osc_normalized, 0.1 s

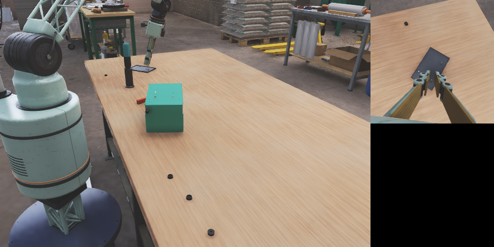R 826 93 54, -11 26 -96, 91 42 1, 17. Base. Camera -607 -960 538, 78 43 -46, 48 -88 0

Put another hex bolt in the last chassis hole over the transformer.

[0.003, 0.002, -0.021, 0.000, 0.000, 0.011, 0.80, 0.000, 0.000, 0.000]
